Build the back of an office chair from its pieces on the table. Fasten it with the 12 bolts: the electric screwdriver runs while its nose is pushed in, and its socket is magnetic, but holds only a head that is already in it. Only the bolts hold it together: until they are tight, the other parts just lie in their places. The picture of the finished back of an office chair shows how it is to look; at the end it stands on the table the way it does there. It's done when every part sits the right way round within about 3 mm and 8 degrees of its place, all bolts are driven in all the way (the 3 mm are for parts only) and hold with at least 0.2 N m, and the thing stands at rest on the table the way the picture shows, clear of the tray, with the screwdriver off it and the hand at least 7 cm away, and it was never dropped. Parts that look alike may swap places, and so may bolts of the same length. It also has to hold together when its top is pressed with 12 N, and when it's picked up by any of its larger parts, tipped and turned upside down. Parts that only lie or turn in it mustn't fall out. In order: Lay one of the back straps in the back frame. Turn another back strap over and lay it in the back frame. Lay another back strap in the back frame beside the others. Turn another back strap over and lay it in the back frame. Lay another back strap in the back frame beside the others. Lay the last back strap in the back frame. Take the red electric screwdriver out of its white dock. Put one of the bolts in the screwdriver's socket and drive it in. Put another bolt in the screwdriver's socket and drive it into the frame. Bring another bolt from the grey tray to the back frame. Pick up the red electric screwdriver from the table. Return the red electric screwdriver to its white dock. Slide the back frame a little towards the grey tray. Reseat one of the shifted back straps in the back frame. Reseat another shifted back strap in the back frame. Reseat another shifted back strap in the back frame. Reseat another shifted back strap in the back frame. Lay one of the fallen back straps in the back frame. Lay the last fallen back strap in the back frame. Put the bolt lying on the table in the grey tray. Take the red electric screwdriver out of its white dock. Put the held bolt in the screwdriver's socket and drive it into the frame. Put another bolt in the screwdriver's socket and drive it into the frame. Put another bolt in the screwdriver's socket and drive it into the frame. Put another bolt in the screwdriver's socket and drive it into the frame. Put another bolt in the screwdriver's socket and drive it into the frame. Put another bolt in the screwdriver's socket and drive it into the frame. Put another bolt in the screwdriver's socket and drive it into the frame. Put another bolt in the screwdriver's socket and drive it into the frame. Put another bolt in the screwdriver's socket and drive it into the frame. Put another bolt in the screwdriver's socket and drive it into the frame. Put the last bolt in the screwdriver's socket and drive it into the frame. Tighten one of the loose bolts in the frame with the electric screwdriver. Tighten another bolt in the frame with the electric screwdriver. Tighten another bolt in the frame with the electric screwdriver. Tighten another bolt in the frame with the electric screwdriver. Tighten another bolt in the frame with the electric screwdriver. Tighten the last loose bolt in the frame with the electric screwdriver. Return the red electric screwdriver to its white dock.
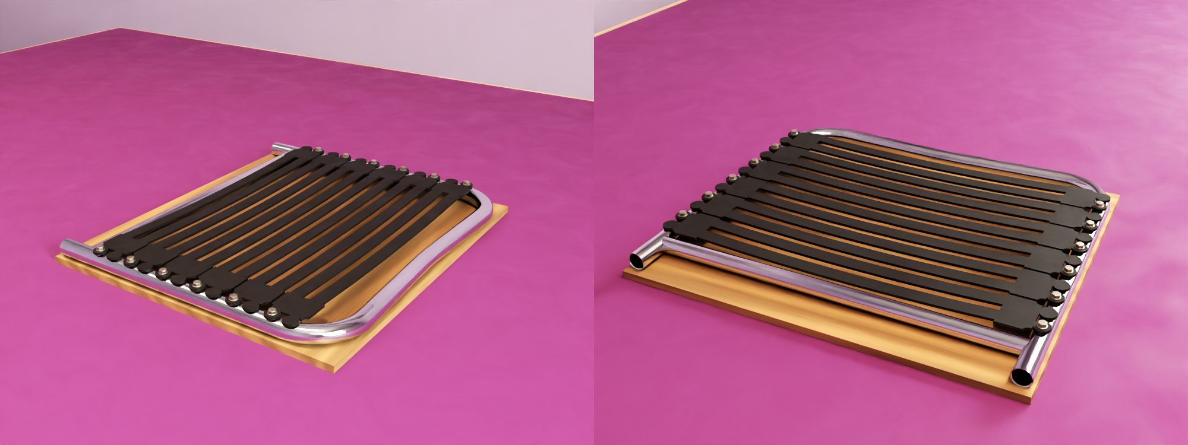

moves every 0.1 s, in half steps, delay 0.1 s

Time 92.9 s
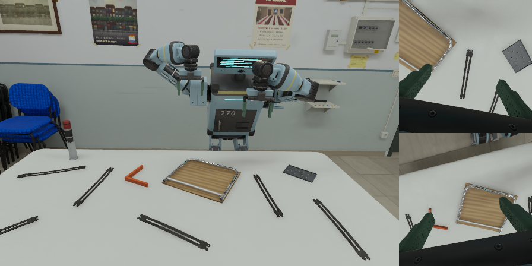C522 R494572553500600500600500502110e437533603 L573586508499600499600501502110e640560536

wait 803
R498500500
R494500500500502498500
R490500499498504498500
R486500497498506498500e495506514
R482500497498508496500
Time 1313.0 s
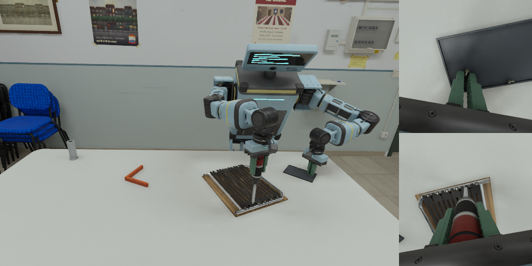C522 R562619438500600500409501459037e523574504 L654664507501600501454500589007e725599534

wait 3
L500500500500500500497
hold
hold
L500500502500500500497
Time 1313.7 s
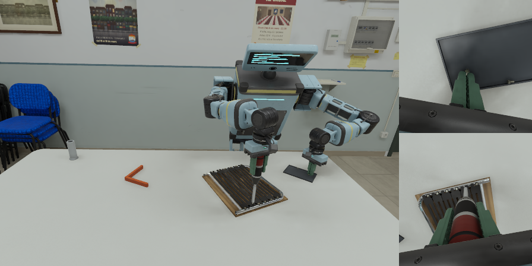C522 R562619438500600500409501459037e523574504 L654664507501600501454500589002e725599534

hold
L500502500
L500502500500500500505
hold
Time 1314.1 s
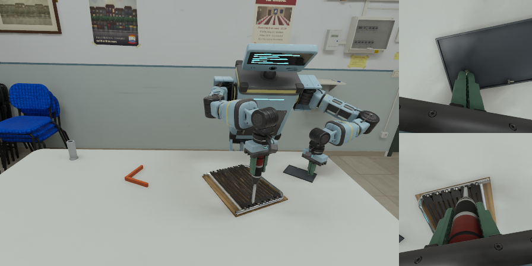C522 R562619438500600500409501459037e523574504 L654664507501600501454500589002e725599534

hold
hold
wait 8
Le499528512
hold
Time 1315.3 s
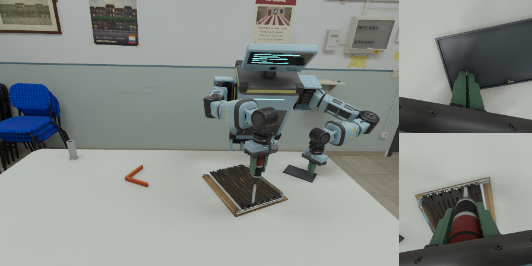C522 R562619438500600500409501459037e523574504 L654664507501600501454500589002e725600534

hold
hold
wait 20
R500500500
R498506498
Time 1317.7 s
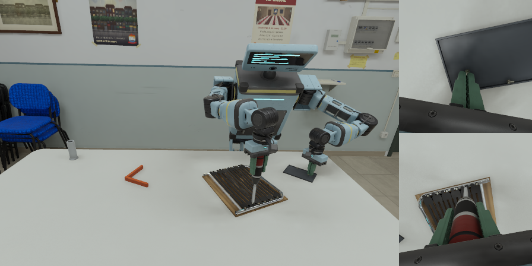C522 R562619438501600500409501459037e523573504 L653664507501600500454500589002e725603536

R496510498
R498508498
R498504498
R498504500
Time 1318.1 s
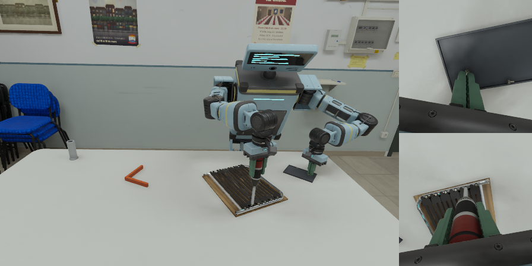C522 R561621437501600500409501459037e523574504 L653664507501600500454500589002e725603536

R500502500
R500502500
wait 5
R500500500
hold
hold
R502500502
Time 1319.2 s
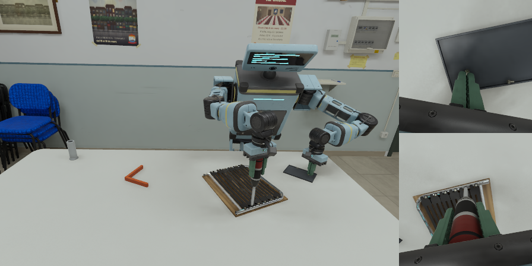C522 R561621437501600500409501459037e523575504 L653664507501600500454500589002e725603536

hold
R502500502
hold
R500500498502500500500
hold
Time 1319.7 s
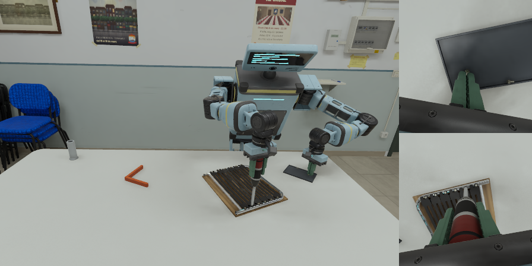C522 R561621437500600500409500459037e523575504 L653664507501600500454500589002e725603536

hold
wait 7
R500498500
R500496500
R500498502
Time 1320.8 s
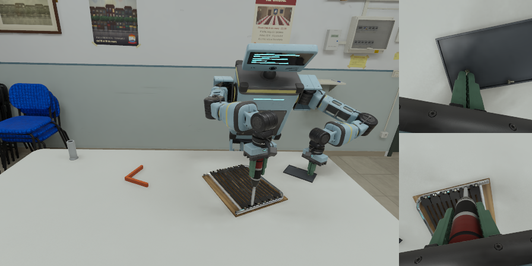C522 R561621437500600501409500459037e524575504 L653664507501600500454500589002e725603536

R502500500
hold
R500500500
hold
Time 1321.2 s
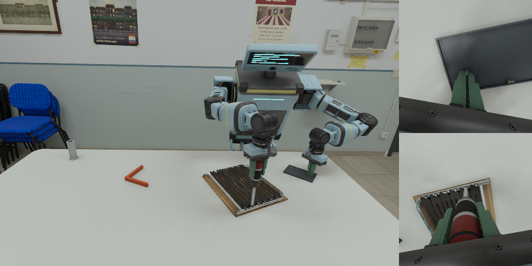C522 R561622437500600501409501459037e524575504 L653664507501600500454500589002e725603536

hold
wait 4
R500498498
R500500496
hold
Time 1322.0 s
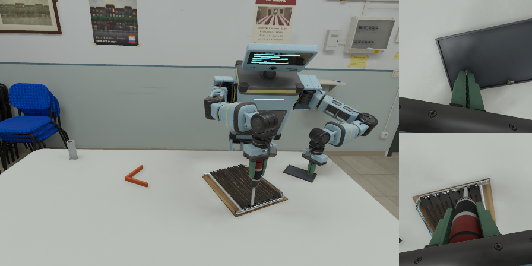C522 R561622437500600501409501459037e524575504 L653664507501600500454500589002e725603536

R502502500
hold
R500500500
hold
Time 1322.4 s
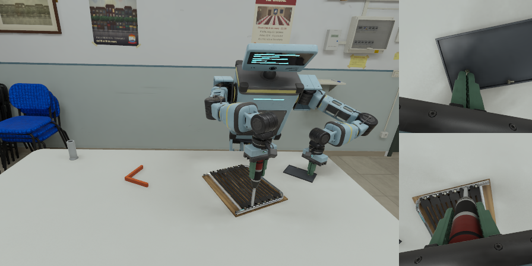C522 R561623437500600501409500459037e524575504 L653664507501600500454500589002e725603536

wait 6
R502500500
hold
hold
R502500502
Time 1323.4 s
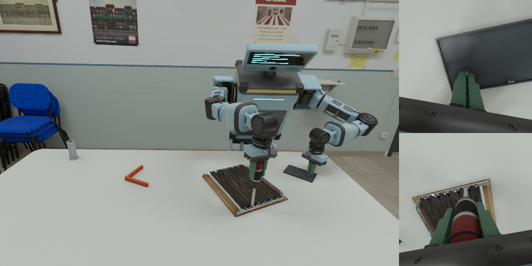C522 R561623437500600501409500459037e524575504 L653664507501600500454500589002e725603536

R502502502
hold
hold
R500502498
hold
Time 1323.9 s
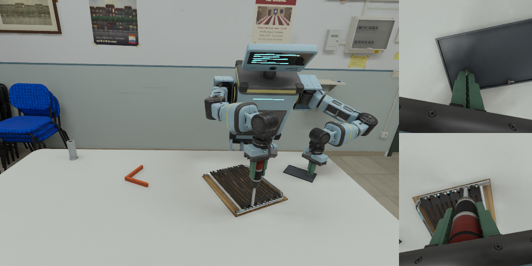C522 R561623437500600501409500459037e524575504 L653664507501600500454500589002e725603536

hold
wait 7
R500504500
R498506500
R498508500
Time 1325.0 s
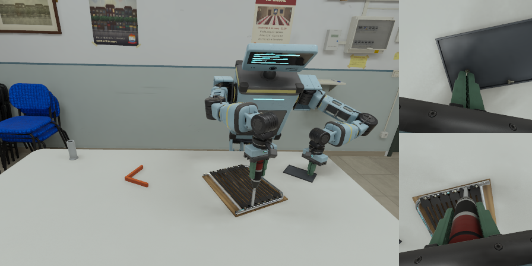C522 R561623437500600501409500459037e524575504 L653664507501600500454500589002e725603536

R498508500
hold
hold
hold
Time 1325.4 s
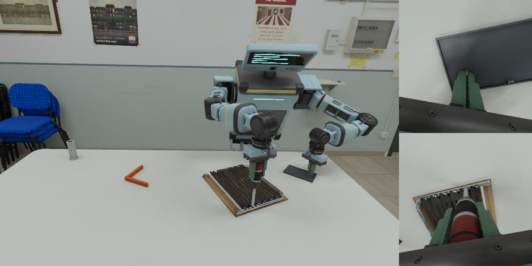C522 R561623437501600500409501459037e524576504 L654664507501600500454500589002e725603536

hold
hold
hold
hold
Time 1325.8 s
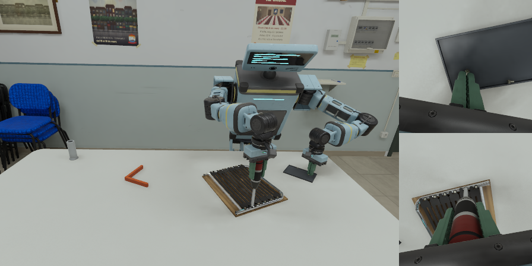C522 R561623436500600500409500459037e524576504 L654664507501600500454500589002e725603536

hold
R502506502
hold
hold
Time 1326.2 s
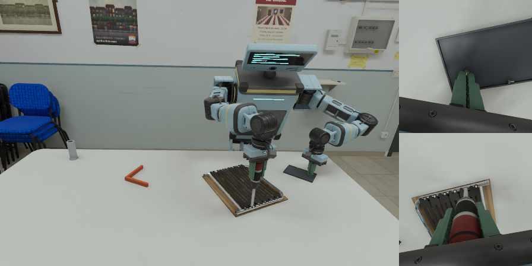C522 R561623437500600500409500459037e524576504 L654664507501600500454500589002e725603536

R502502502
R502498502
hold
R500498500
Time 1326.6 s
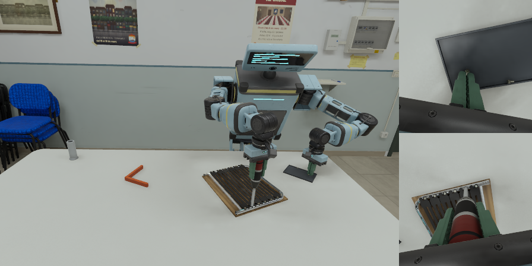C522 R561623437500600500409500459037e524575504 L654664507501600500454500589002e725603536

hold
hold
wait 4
R500500500
R500506500
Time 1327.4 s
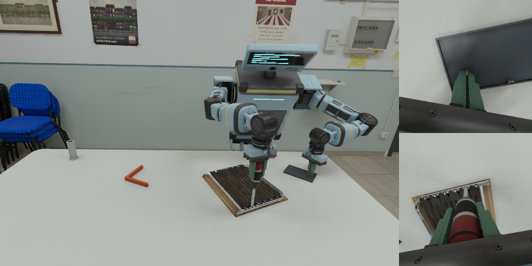C522 R561623437500600501409500459037e524575504 L654664507501600501454500589002e725603536

R500510498
R500510498
hold
R500508500
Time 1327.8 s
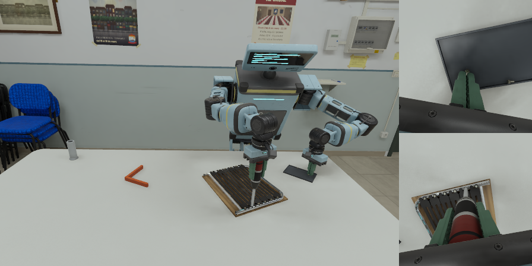C522 R561624437500600501409500459037e524576504 L654664507501600500454500589002e725603536

hold
hold
R500508500
hold
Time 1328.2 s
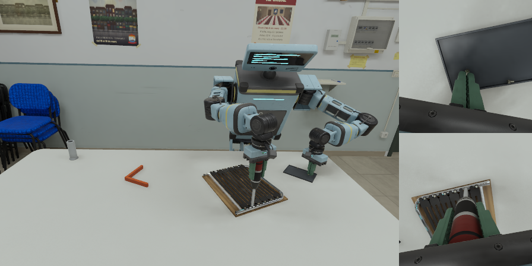C522 R561624437500600500409500458037e524576504 L654664507501600500454500589002e725603536

R498506498
R498502498
R500498500
hold
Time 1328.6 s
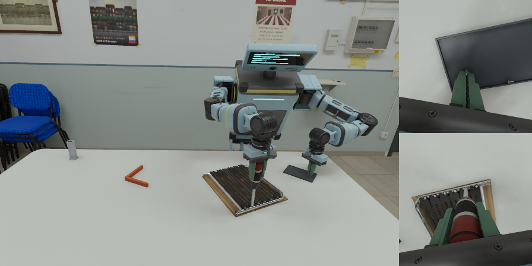C522 R561623437501600501409501459037e524576504 L653664507501600500454500589002e725603536

hold
hold
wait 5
R500506500
R500510500
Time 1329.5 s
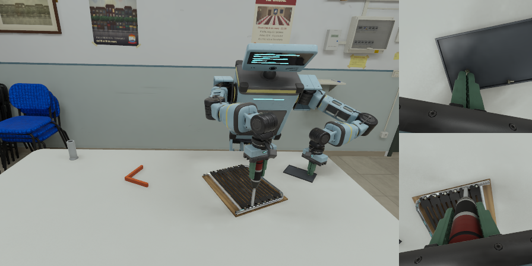C522 R561623437500600501409501459037e524575504 L654664507501600500454500589002e725603536

hold
R500508498
hold
hold
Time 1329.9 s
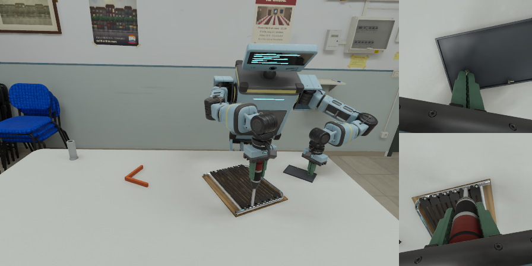C522 R561624437500600501409501459037e524576504 L654664507501600500454500589002e725603536

R500508500
hold
hold
R498506500
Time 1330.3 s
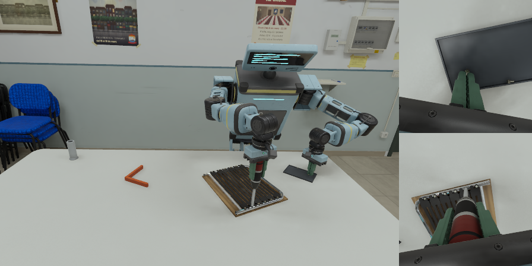C522 R561624437500600501409500459037e524576504 L654664507501600500454500589002e725603536

hold
hold
R500504498
R500502498
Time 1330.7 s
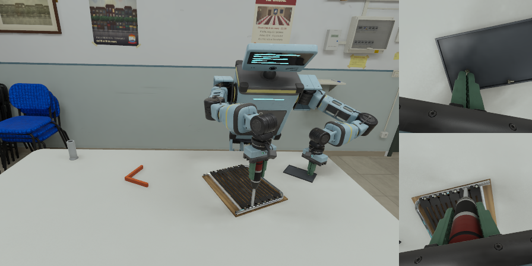C522 R561624437501600501409501459037e524576504 L654664507501600500454500589002e725603536

R500500500
hold
hold
hold
